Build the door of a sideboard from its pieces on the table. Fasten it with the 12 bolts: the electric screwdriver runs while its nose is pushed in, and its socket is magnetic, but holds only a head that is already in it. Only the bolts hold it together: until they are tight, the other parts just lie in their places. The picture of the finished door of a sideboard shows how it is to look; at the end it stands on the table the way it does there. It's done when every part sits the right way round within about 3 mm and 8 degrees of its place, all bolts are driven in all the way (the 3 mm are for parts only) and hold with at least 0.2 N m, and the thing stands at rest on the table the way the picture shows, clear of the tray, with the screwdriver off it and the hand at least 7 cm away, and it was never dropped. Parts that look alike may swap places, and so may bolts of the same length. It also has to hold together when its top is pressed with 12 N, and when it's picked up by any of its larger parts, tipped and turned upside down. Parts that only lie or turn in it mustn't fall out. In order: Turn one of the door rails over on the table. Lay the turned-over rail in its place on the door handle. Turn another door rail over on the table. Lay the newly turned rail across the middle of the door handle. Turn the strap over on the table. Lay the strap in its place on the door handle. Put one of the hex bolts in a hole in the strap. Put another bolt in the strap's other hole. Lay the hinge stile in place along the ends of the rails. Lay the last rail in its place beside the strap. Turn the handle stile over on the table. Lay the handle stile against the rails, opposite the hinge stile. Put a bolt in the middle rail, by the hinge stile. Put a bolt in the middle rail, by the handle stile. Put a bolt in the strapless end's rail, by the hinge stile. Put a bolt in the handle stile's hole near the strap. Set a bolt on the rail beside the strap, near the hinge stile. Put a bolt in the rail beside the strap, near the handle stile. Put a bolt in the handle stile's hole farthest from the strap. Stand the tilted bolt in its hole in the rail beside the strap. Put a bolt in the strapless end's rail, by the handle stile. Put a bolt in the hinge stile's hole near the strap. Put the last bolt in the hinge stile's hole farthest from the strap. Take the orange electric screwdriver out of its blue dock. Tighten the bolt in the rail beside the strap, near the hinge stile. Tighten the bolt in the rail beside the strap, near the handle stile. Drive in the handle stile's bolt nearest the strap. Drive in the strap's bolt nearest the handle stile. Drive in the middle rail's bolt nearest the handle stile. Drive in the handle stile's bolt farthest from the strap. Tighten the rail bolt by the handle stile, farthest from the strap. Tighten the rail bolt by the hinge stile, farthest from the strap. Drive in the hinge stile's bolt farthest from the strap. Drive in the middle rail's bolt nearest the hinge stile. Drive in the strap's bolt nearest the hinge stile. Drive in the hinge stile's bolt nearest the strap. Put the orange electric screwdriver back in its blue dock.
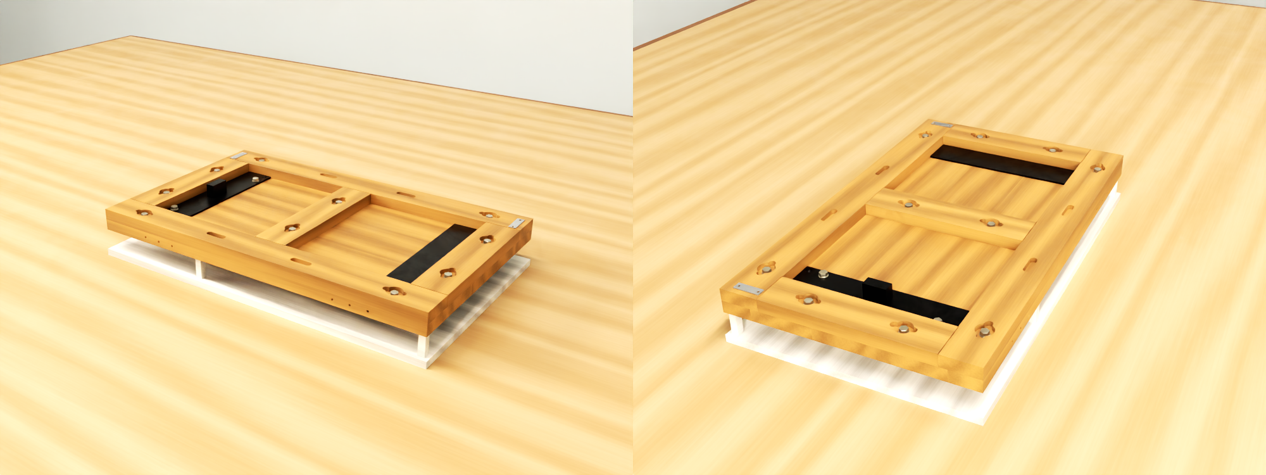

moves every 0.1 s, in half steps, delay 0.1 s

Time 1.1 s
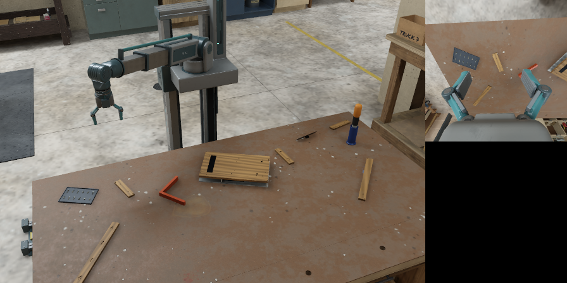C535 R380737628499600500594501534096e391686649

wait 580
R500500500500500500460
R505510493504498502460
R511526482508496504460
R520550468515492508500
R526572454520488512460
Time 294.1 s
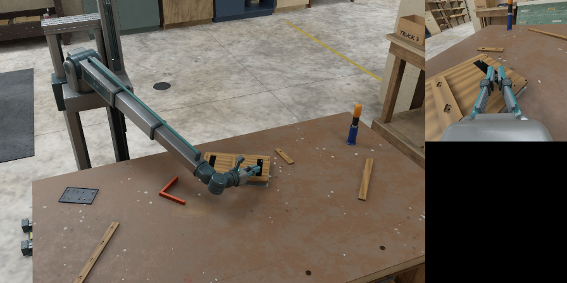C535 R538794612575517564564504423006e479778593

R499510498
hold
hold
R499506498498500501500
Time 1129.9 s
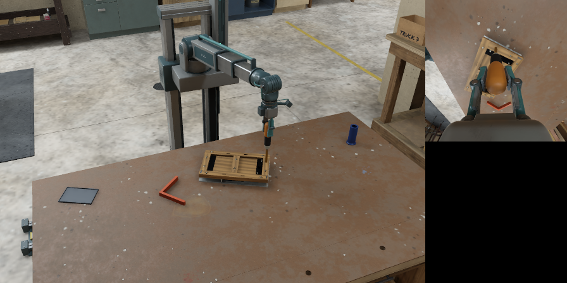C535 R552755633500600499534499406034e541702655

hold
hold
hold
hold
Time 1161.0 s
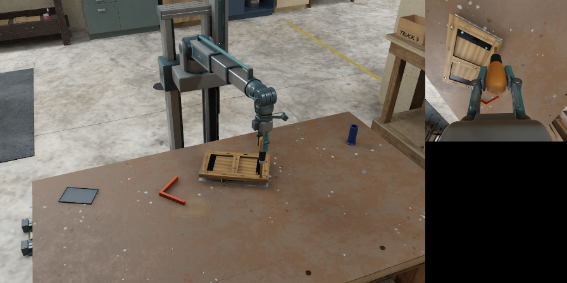C535 R543756605500600499534499406034e534702628

hold
hold
hold
hold
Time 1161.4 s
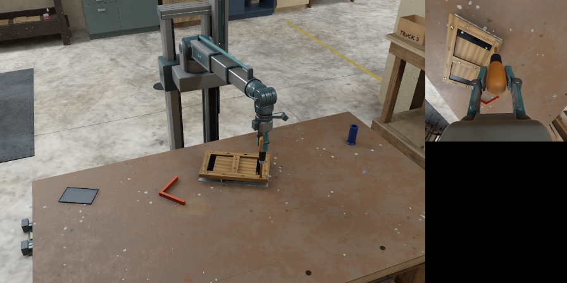C535 R543756605500600499534499406034e534702629

hold
hold
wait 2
R500500500
R502476499
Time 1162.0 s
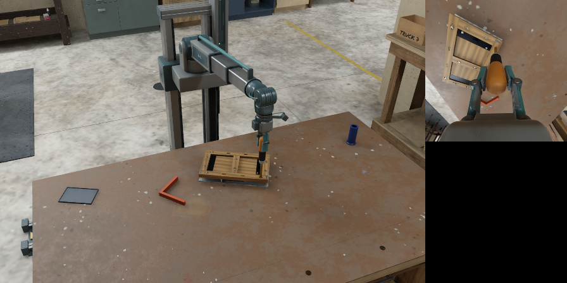C535 R543756605500600499534499406034e534702629

R501458502
R496458508
R489470518
R481490530
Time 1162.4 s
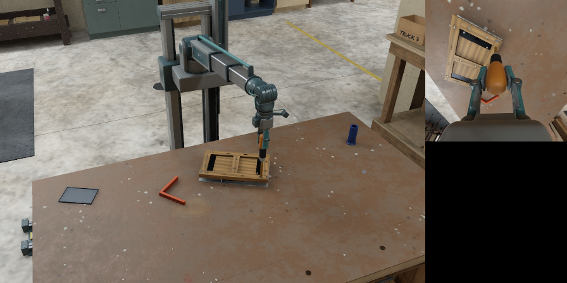C535 R544751606500600499534499406034e534697629

R476502536
R476506539
R480504535
hold
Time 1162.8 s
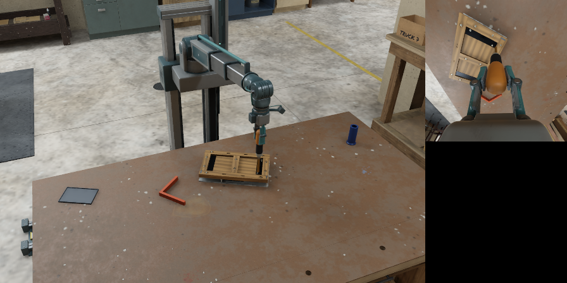C535 R540750611500600499534499406034e531697634

R495500510501500502500
hold
hold
hold
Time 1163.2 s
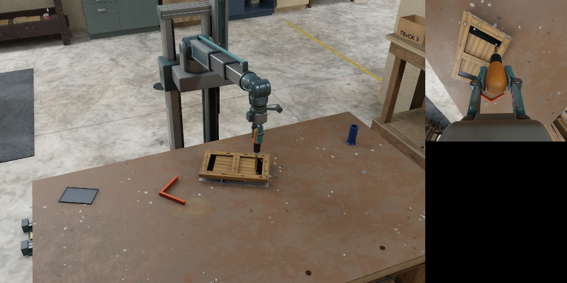C535 R538750614500600500534500406034e530697636

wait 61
R506500495503500503500
R519504482511500509500
R536508465520500517500
R551512452529500525500
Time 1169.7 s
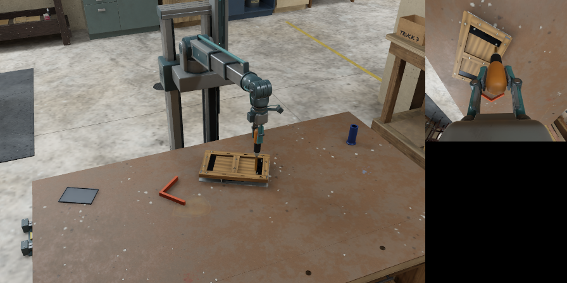C535 R539751613498600501534502406034e531698635

R557512446530500527500
R552510450529500525500
R540508461522500520500
R522504476
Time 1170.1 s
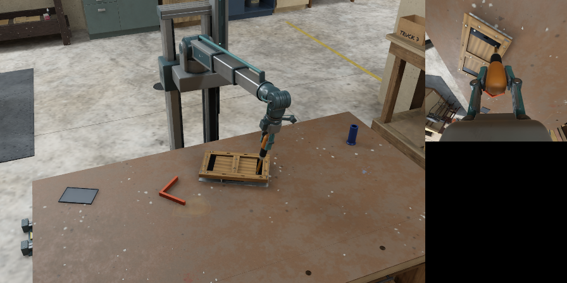C535 R549753604482596520532525409034e550702613

R509500489507500505500
hold
hold
hold
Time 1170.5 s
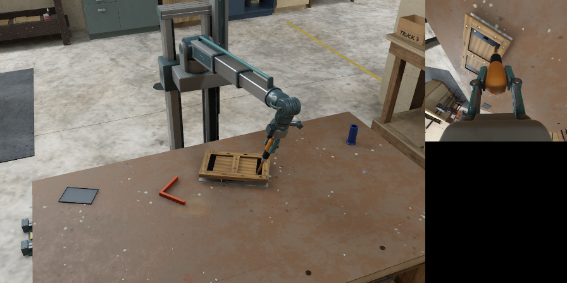C535 R551754601478595524531530410034e553703610

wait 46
R498500501
R498506504
R497510505
R498510504501500502500
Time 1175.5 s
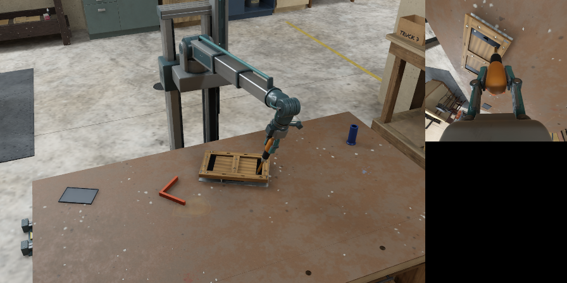C535 R551754602478595524531530410034e553703610

R498508504
R498506504
R498506504
R500506503
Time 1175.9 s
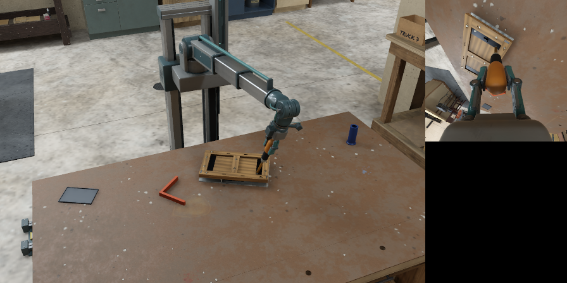C535 R551756602478594524531531410034e553705611

R498506501
hold
R494504508496500495500
R484498519489500491500
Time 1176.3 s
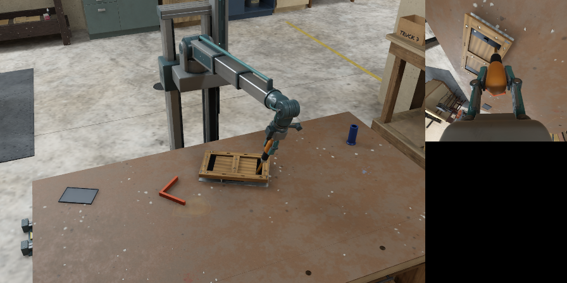C535 R550756603478594524531530410034e552705611

R475494529483500486500
R468492533479500481500
R465492533479500481500
R465494533479500481500
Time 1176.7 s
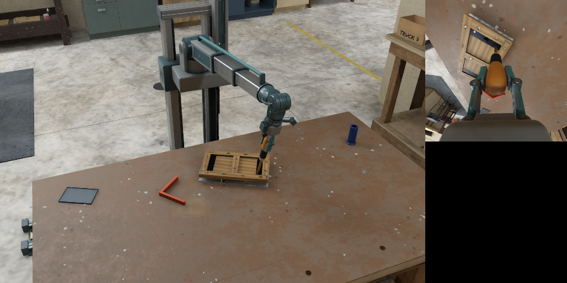C535 R546755607486598515533519408034e546703619

R469496534479500481500
R470498536479500481500
R475500529483500486500
R486502517489500491500
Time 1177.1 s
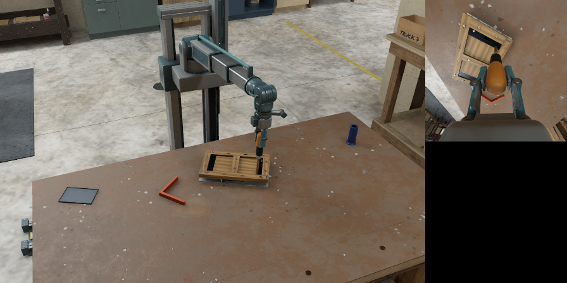C535 R541754613497600502535503406034e535701632

hold
hold
hold
hold
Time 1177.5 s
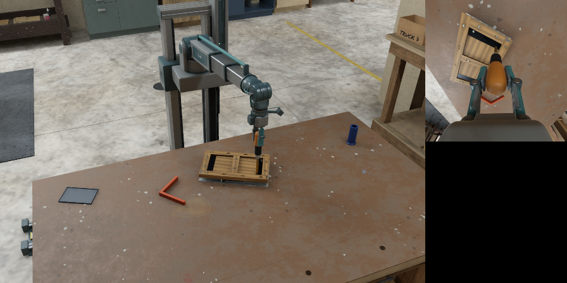C535 R540755614500600499535499406034e531701637

hold
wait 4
R500504500
R500508500
R500510500
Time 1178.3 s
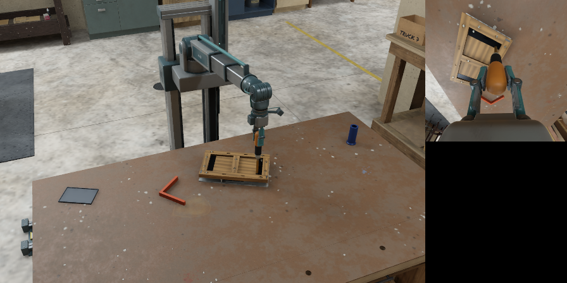C535 R540755614500600499535499406034e531701637

R502512499
hold
R503510500
hold
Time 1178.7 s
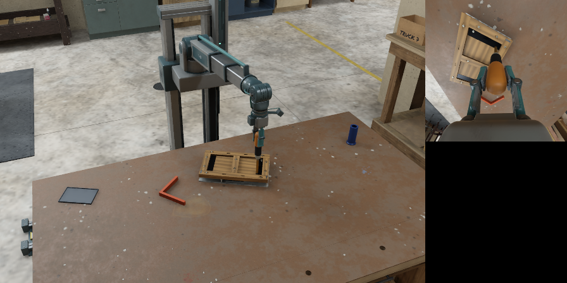C535 R540755614500600499535499406034e531702637

hold
hold
R500508500
hold
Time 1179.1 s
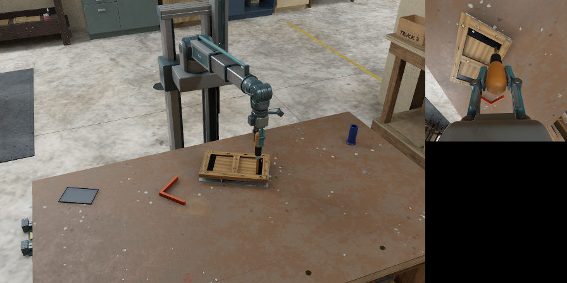C535 R540755614500600499535499406034e531702637

R500510500
hold
hold
hold
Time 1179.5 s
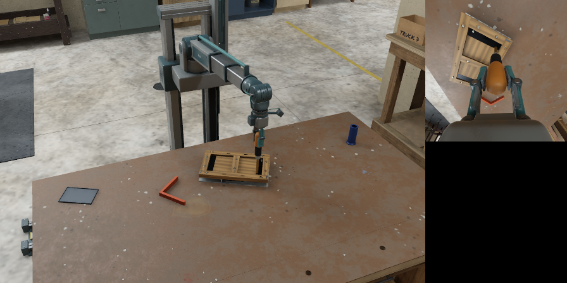C535 R540756614500600499535499406034e531702637

R499508498
hold
hold
hold
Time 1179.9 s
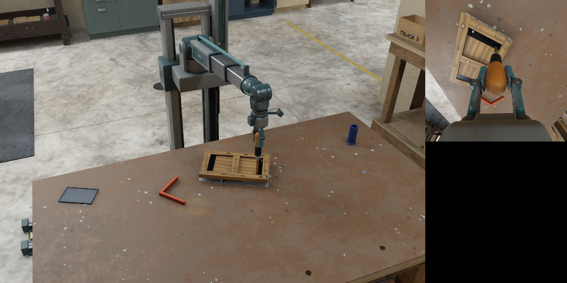C535 R540756614500600499535499406034e531702637

R500510500
hold
hold
hold
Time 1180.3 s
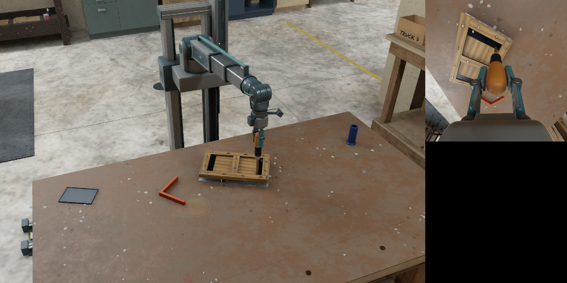C535 R540756614500600499535499406034e531702637

hold
R501508502
hold
R500508500
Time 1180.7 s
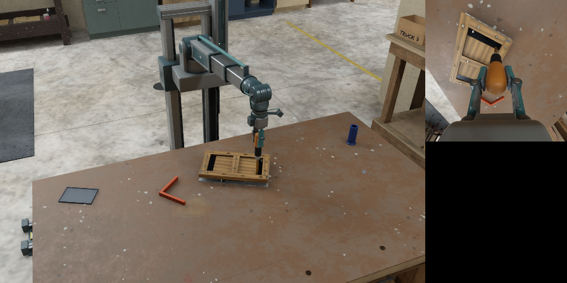C535 R540756614500600499535499406034e531702637

hold
hold
R498508501
hold
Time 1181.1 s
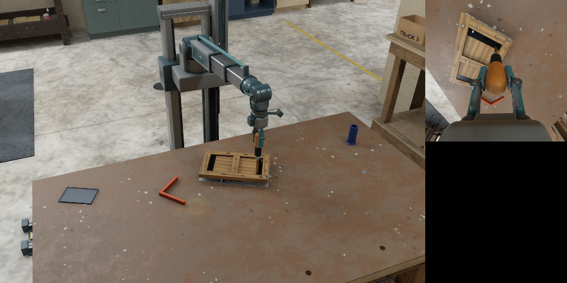C535 R540756614500600499535499406034e530702637

hold
hold
R500508500
hold
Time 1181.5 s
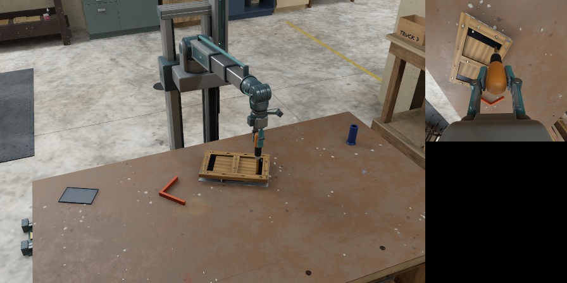C535 R540756614500600499535499406034e530702637

R500510500
hold
hold
hold
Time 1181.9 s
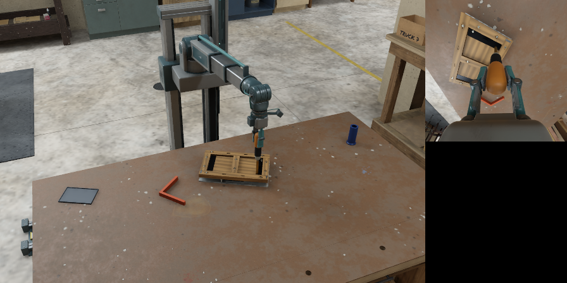C535 R540756614500600499535499406034e530703637

hold
hold
hold
hold
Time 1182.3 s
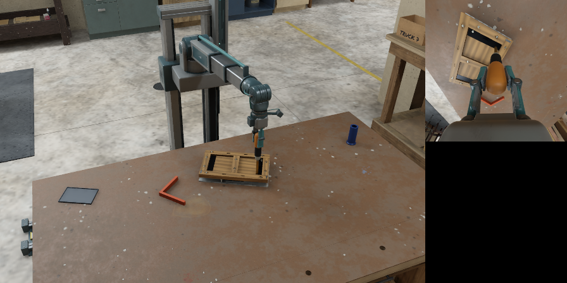C535 R540757614500600499535499406034e530703637

hold
R502508499
hold
hold
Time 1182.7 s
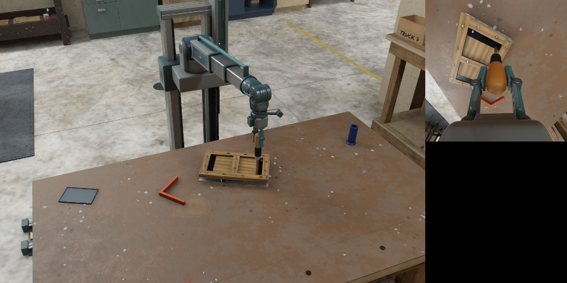C535 R540757614500600499535499406034e531703637

hold
R500508500
hold
hold
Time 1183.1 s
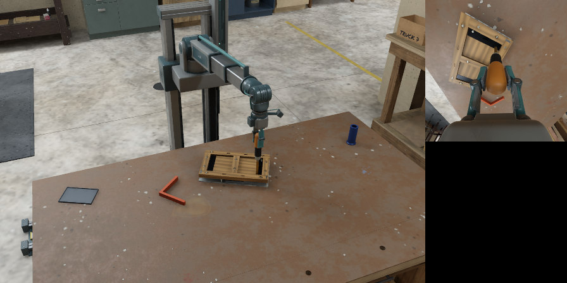C535 R540757614500600499536499407034e531703637

hold
hold
hold
hold
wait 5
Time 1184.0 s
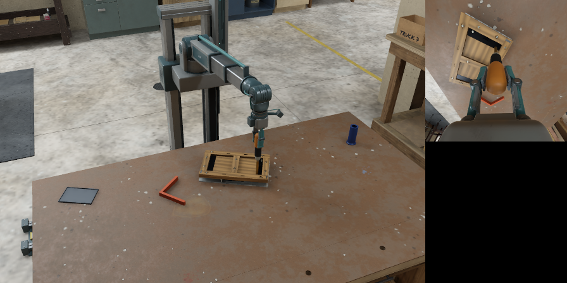C535 R540757614500600499535499406034e531703637

hold
hold
hold
hold
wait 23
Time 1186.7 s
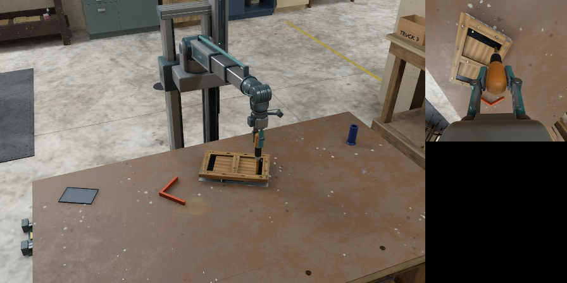C535 R540757614500600499535499406034e531703637

hold
hold
hold
hold
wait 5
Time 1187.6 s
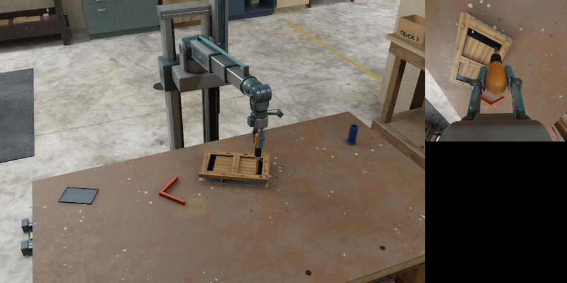C535 R540757614500600499535499406034e531703637

hold
hold
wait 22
R502500499
R502472499
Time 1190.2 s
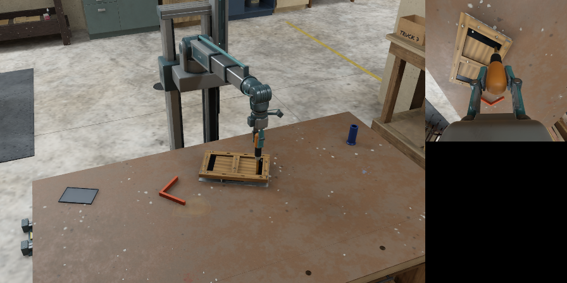C535 R540757614500600499535499406034e531703637

R497450500
R484452503
R465466509
R443488517
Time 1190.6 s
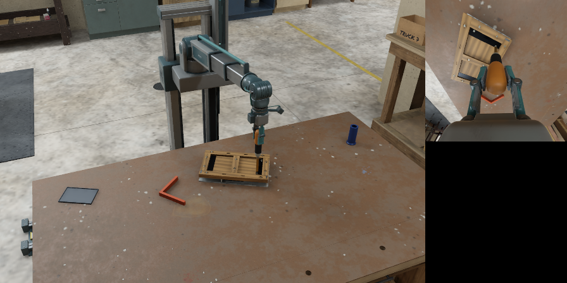C535 R539751614500600499535499406034e530698637

R424498522
R406498528
R400498527
R412502523
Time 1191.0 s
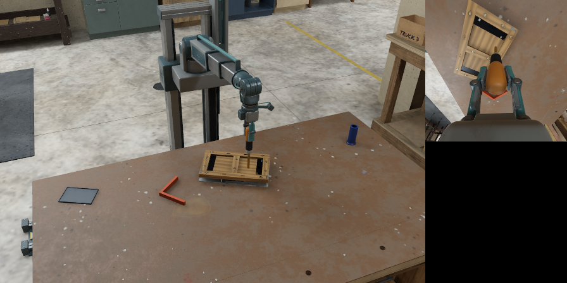C535 R526750618500600499535499406034e516697642

R436504518
R464502510
hold
hold
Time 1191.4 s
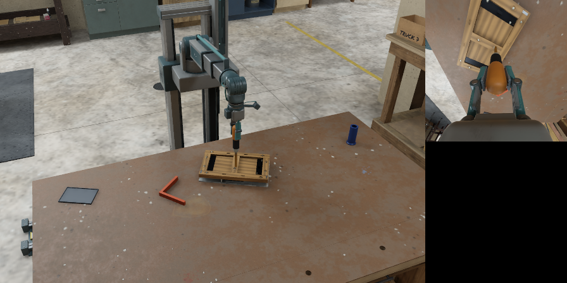C535 R516750621500600499535499406034e509697644

hold
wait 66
R498500501
R498504504
R498508504
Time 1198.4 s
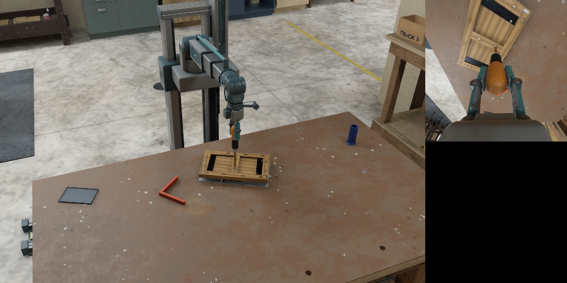C535 R515751621500600499535499406034e508698644

R498508504
R500508503
R498506501
R500508500
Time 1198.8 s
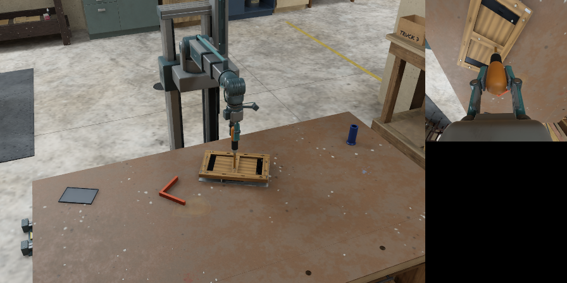C535 R515752621500600499535499406034e508699645

R500508500
R501508502
R501512502498500501500
R500514500
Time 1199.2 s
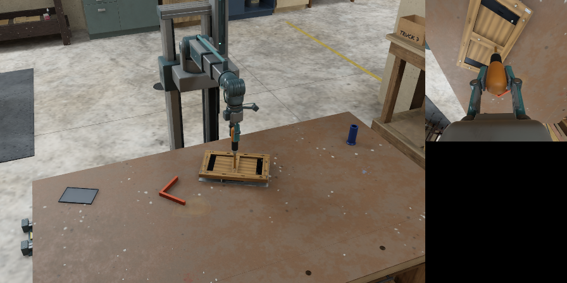C535 R515753621501600499535499406034e508700645

R500514500
R500512497
R500512497
hold
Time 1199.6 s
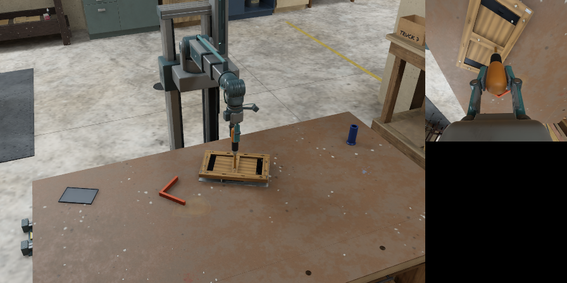C535 R515754621500600499535499406034e508701645

hold
hold
R499514498
hold
hold
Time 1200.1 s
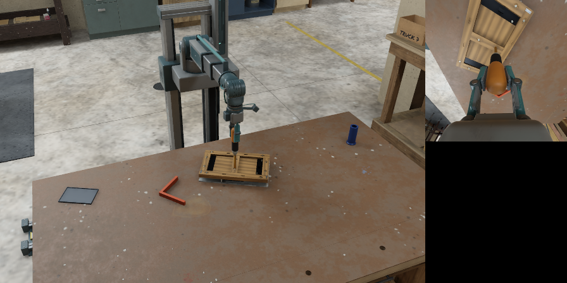C535 R515754621500600499535499406034e508701645

R500514500
hold
hold
R499514498
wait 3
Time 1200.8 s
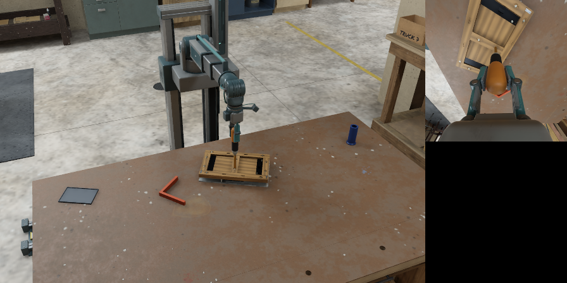C535 R515754622501600499535499406034e508701645

R499516498
hold
hold
hold
hold
hold
hold
hold
hold
R499518498
hold
hold
hold
hold
hold
hold
R499520498
hold
hold
hold
hold
hold
hold
hold
R500522497
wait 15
R500520497
R499514498
R499508498
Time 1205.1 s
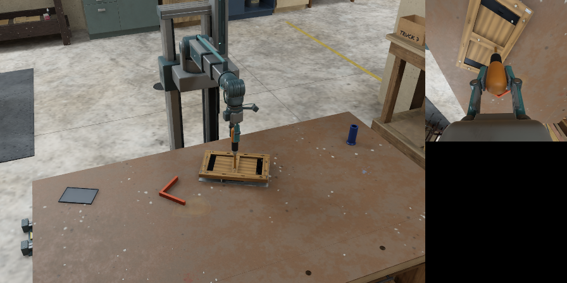C535 R515754621501600499535499406034e508701645

R497500500
R494496500
R492496499
R492500496
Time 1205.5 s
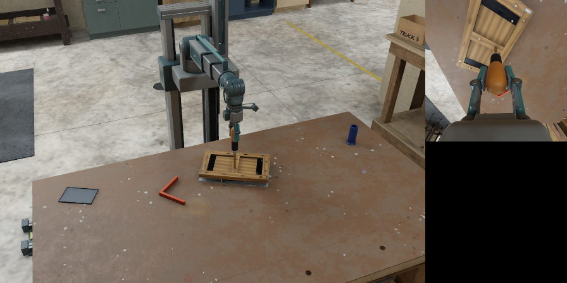C535 R514753621500600499535499406034e508700645

R496498495
R499498493
R506498492
R509498495
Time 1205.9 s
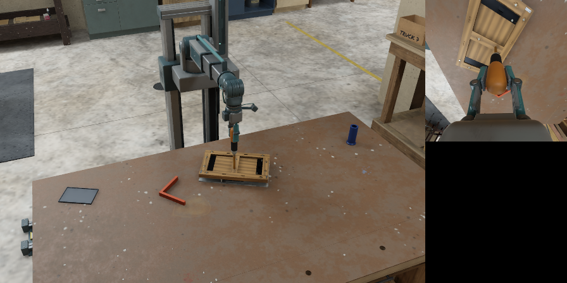C535 R514753621501600500535499406034e507700645

R511498501
R510498505
R505498509
R498498510
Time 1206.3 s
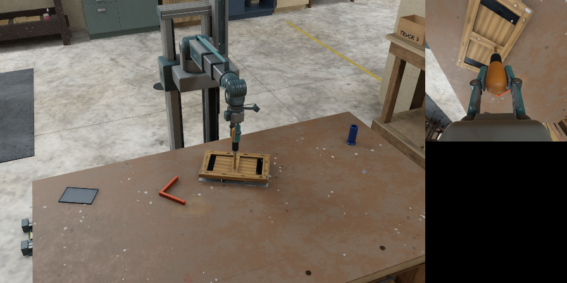C535 R516753621499600499535500406034e510700645

R494498508
R491498505
R490500501502500499500
R490500495
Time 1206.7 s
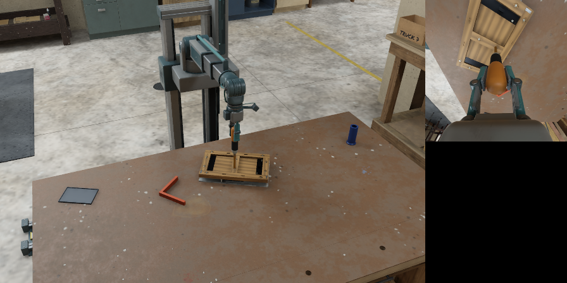C535 R515753622500600498535498406034e508700646

R495500491
R501498492
R505494496
R506492500
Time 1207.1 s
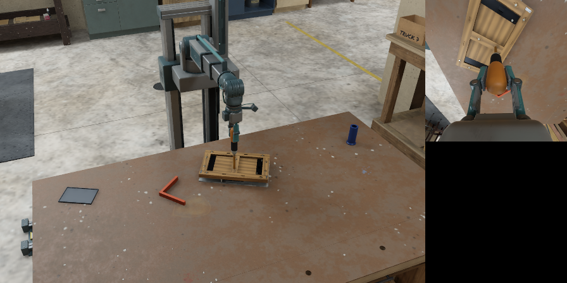C535 R514753621501600500535499406034e507700645

R505496503
R503500503
R501504502
R498506501
